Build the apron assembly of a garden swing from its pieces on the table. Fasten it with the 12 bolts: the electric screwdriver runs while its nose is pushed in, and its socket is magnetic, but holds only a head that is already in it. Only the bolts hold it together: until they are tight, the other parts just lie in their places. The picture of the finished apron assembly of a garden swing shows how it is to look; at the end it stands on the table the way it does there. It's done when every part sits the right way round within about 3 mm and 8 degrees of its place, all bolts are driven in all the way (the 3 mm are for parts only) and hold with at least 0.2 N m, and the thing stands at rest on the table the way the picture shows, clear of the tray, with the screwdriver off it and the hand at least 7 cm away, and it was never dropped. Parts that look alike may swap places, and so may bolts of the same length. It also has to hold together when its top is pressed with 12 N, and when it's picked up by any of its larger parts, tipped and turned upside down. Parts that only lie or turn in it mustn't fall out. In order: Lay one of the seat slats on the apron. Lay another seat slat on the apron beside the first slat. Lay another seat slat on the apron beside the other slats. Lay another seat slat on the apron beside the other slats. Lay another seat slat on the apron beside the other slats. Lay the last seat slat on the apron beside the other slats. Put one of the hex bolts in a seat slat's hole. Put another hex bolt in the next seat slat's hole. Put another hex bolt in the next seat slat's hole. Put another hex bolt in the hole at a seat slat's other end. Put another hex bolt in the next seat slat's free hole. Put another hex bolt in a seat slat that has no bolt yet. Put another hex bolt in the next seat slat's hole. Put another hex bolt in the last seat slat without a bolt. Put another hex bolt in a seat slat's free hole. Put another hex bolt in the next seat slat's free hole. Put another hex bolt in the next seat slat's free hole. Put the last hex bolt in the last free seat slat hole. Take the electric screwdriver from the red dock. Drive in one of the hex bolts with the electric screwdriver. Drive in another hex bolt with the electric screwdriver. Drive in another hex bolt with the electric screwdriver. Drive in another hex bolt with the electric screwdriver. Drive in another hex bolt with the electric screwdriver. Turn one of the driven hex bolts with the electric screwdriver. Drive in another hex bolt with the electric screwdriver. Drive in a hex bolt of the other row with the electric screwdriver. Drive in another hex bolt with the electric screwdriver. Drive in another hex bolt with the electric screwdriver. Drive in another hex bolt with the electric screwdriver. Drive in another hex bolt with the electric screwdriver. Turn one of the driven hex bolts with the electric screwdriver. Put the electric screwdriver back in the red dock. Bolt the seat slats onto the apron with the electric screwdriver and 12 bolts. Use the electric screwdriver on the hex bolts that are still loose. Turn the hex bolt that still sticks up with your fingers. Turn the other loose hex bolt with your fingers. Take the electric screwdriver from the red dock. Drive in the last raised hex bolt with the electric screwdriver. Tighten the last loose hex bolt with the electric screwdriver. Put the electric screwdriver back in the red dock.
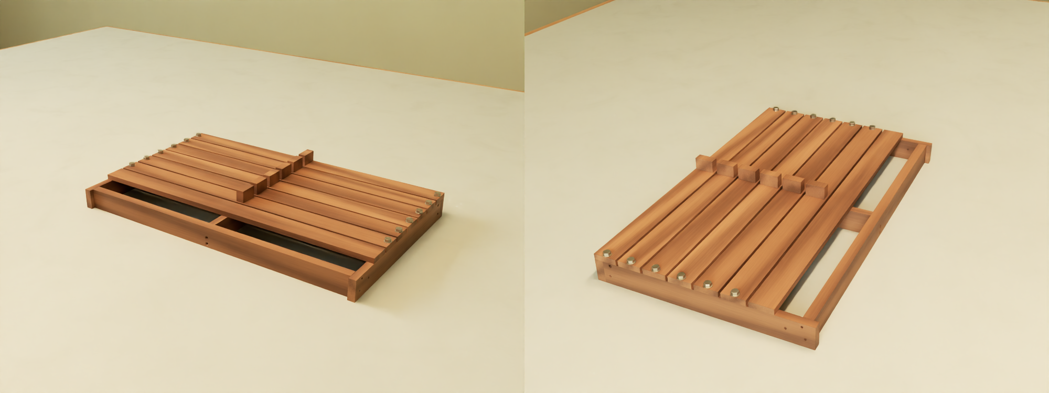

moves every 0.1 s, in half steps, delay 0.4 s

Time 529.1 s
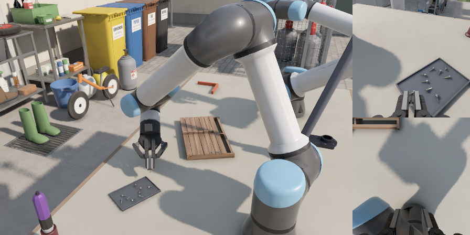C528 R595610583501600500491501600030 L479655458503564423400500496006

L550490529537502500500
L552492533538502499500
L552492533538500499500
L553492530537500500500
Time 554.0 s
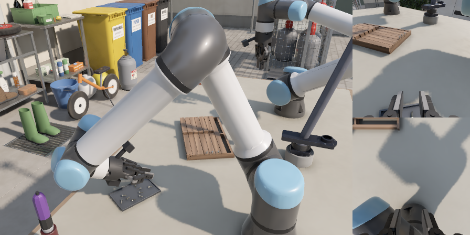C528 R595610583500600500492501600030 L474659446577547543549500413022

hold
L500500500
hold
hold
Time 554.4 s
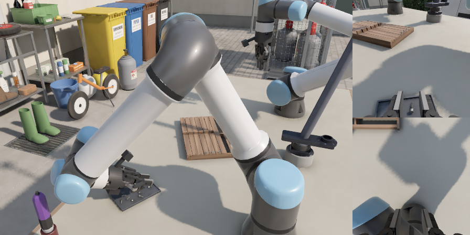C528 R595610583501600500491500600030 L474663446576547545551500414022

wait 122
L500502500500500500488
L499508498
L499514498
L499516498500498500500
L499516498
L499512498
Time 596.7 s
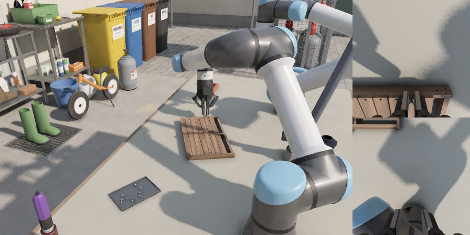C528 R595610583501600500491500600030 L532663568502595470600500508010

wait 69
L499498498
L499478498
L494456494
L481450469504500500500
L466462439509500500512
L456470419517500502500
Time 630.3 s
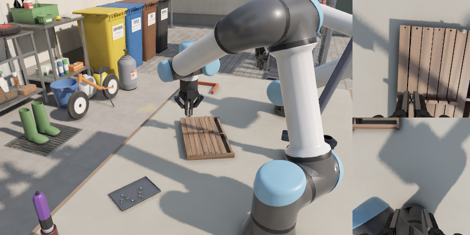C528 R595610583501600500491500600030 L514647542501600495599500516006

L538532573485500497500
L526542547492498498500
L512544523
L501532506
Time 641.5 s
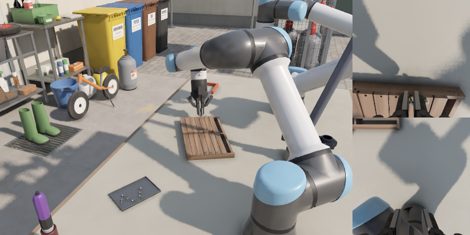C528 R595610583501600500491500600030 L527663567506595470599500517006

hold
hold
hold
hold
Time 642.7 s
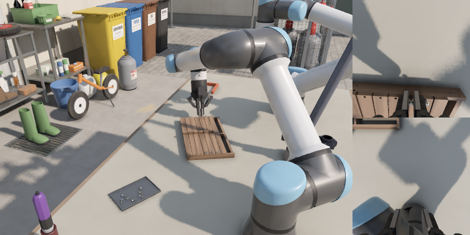C528 R595610583501600500491500600030 L527663567506595470599499517006

hold
L500500500
L500500500500502500514
L500500500500502500504
L500500500500500500500
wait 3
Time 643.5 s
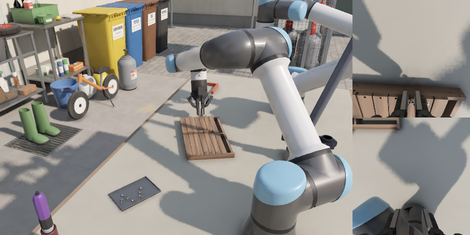C528 R595610583501600500491500600030 L527663567506595470599499516014

hold
hold
hold
hold
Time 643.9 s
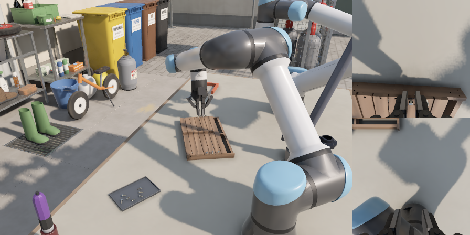C528 R595610583501600500491500600030 L527663567506595470599499517010

hold
hold
hold
hold
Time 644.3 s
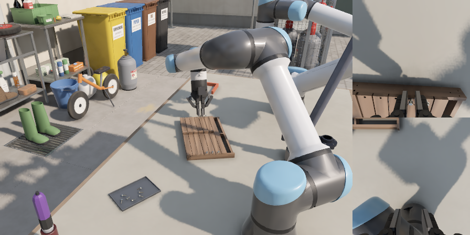C528 R595610583501600500491500600030 L527663567506595470599499517010

hold
hold
hold
hold
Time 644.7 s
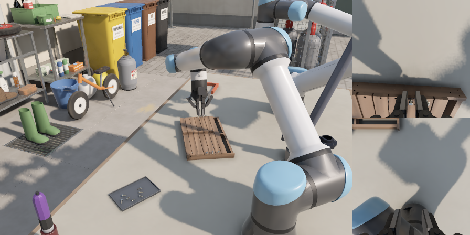C528 R595610583501600500491500600030 L527663567506595470599499517010

hold
hold
hold
hold
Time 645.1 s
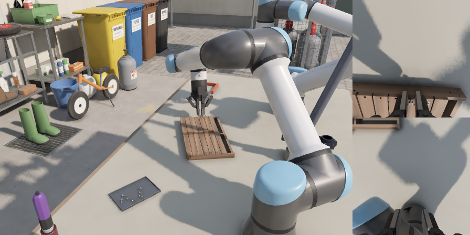C528 R595610583501600500491500600030 L527663567506595470599499517010

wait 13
L499490498
L498468496
L493452488503504501500
L482454462504516500500
L473466446507528501500
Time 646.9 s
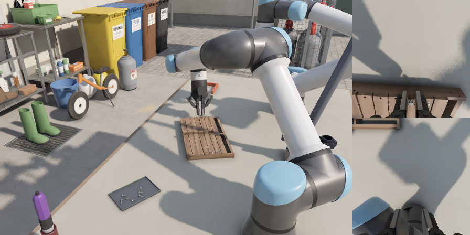C528 R595610583501600500491500600030 L527663567506595470599499517010

L477480449510532501500
L481486458510534501500
L484490463509536500500
L486492467511536499500
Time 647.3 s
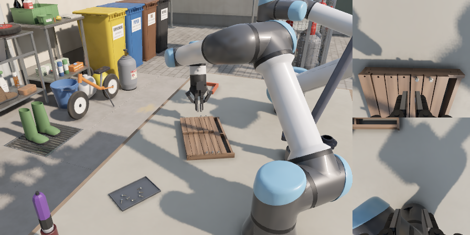C528 R595610583501600499491501600030 L523654560502596473600499506010

L485494469511536499500
L484496470510536497500
L485498469510536497500
L487498468509536495512
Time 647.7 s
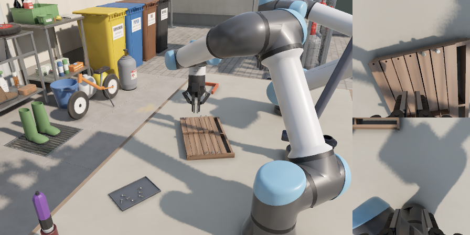C528 R595610583501600499491501600030 L519651552496598481598499479010

L487496468509536495500
L486494471509534495500
L486494471508534493500
L486496471508534493500
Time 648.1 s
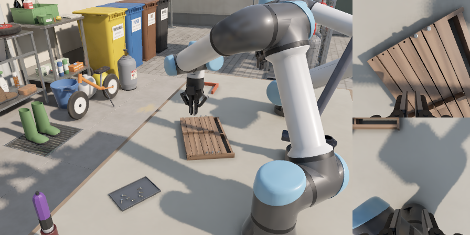C528 R595610583501600499491501600030 L516651545495599490588499453010

L488500470508536493500
L488502470507536492500
L486500471507536492500
L484498470507534492500
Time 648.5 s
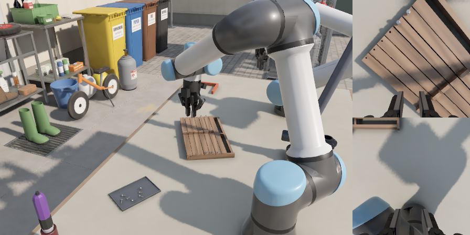C528 R595610583501600499491501600030 L513650539498600497573500431022

L485498469506534490500
L487500468503536489500
L487498468503536489500
L488498470503534489500
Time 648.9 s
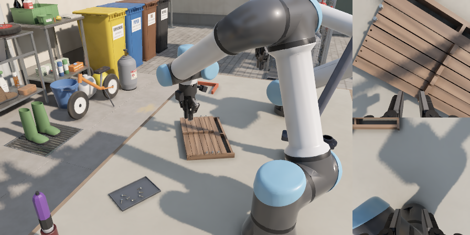C528 R595610583501600500491501600030 L510650532504600503552500414022

L489500467501536490500
L489500467501536490500
L488498466500536488500
L486500467499536489500
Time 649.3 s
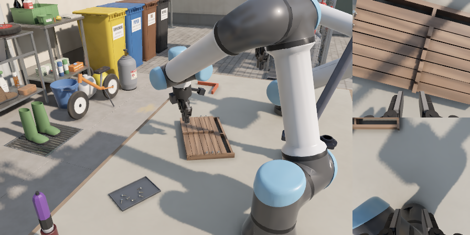C528 R595610583501600500491500600030 L507649526513599504527500404022

L485500469499536489500
L485502469499534489500
L485500469499534489500
L484500467497536490500
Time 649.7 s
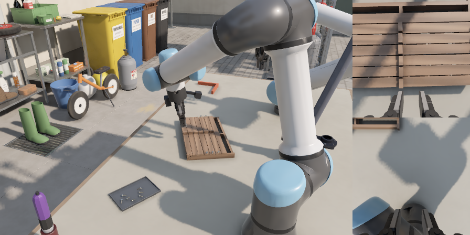C528 R595610583501600500491500600030 L505649518521598500499500400022

L485500469494536489500
L485502469494536489500
L485502469494534489500
L486502467494536489500
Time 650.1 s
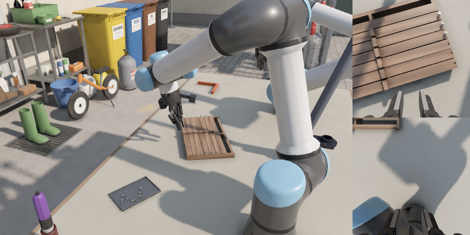C528 R595610583501600500491500600030 L502649511527596493473501404022

L486500467493536492500
L486498467493536492500
L486500467492536493500
L484502467492536493500
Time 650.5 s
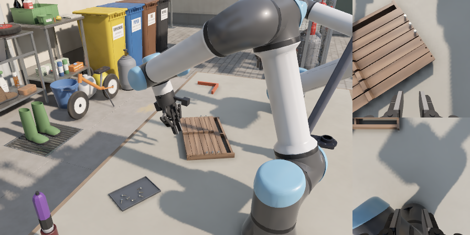C528 R595610583501600500491500600030 L498650504531593482448501414022

L485502469492536493500
L487500468490536494500
L487500468490536494500
L486500467490534494500
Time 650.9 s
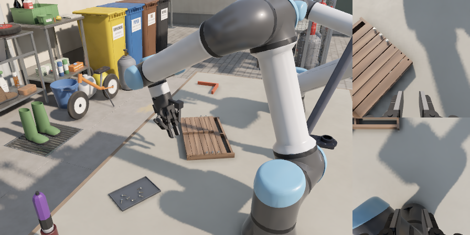C528 R595610583501600500491500600030 L495650497530590469427501432022

L484500467488536495500
L485500469489536497500
L485500469489536497500
L487500468488536500500
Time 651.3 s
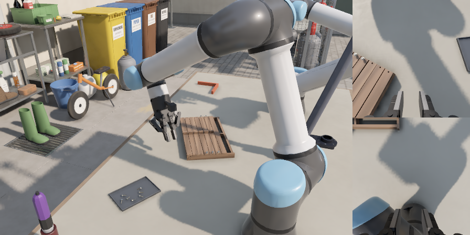C528 R595610583501600500491500600030 L492650490524586456411501454022

L486502467488536500500
L484502467488536500500
L483500468488536500500
L483500468489536501500
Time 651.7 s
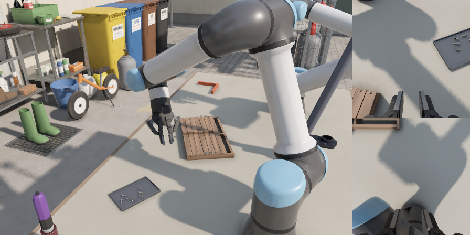C528 R595610583501600500491500600030 L489650483513582444402501479022

L483500468490536503500
L484502467489538504500
L484504467489538504500
L485504469490536503500
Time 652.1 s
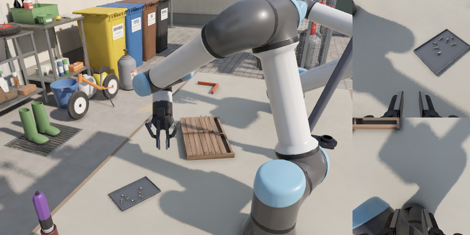C528 R595610583501600500491500600030 L485650476497577436400501506022

L484502470491536505500
L484502470490536508500
L483502468490536508500
L483504468490536508500
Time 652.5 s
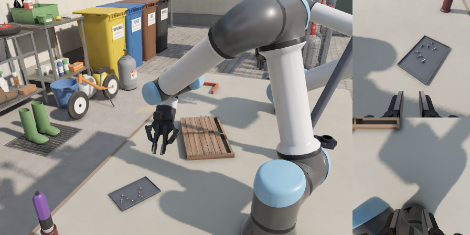C528 R595610583501600500491501600030 L482651469478572434405501533022

L482506471490538508500
L483506473493538508500
L484506470494536510500
L484508467492536511500
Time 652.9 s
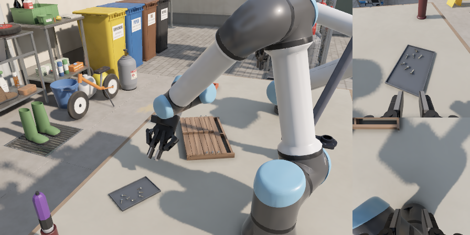C528 R595610583501600500491501600030 L478651462458566438417501556022

L483512464492536511500
L480518459494536510500
L477530453494534510500
L479540454494526510500
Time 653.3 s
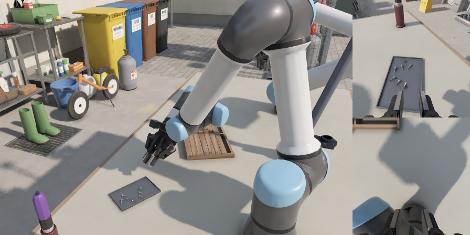C528 R595610583501600500491501600030 L474653456439560448436501577022

L490544469498514508500
L498538488
L499522498499502503500
hold
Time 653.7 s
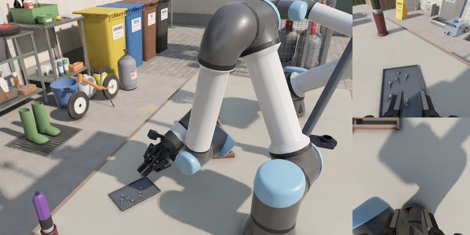C528 R595610583500600500491500600030 L469658446425555462455501589022

hold
hold
hold
hold
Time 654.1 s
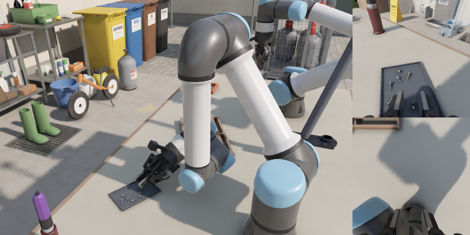C528 R595610583501600500491500600030 L469663445423553464458500591022

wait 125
L500500500500500500489
L500504500
L499512503500498500500
L499518503
L499516503500498500500
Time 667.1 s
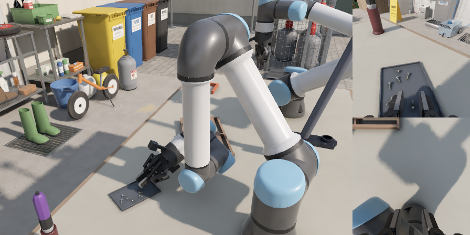C528 R595610583501600500491500600030 L469663445423553464458500591020

L498512501
L500508500
L500506500
hold
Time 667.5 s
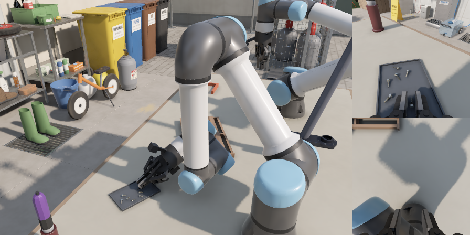C528 R595610583501600500491500600030 L469667445424553463457500590011

hold
hold
hold
hold
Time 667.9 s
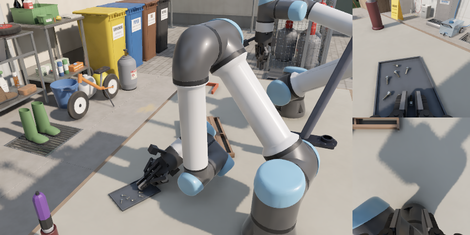C528 R595610583501600500491500600030 L469668446424553463456500590011

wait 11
L499502498
L499504498
L499504498
hold
hold
L499502498500498500494
L499502498500498500494
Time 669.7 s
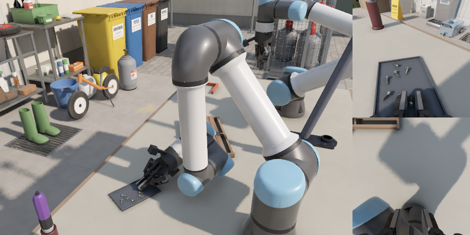C528 R595610583501600500491500600030 L469668445424553463456500590011

L500502500500500500495
L500502500
hold
hold
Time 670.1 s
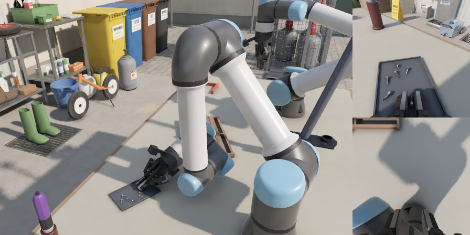C528 R595610583501600500491500600030 L469668445424553463456500590006

hold
hold
hold
hold
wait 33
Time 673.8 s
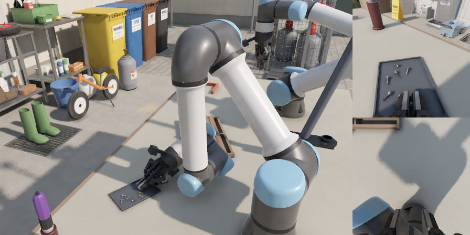C528 R595610583501600500491500600030 L469668445424553463456500590006

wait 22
L500484500
L498460501501498497500
L508448510504492491500
L525452521508484482500
L538460527514478476500
L539472526516476475500
L540482524518476474500
L540488524518476474500
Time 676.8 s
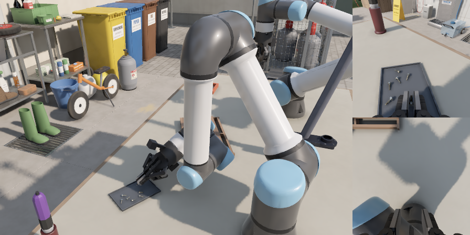C528 R595610583501600500491500600030 L470660447427557461452500588006

L540490524518476474500
L540492524521474475500
L539492526522474477500
L539494529522474479500
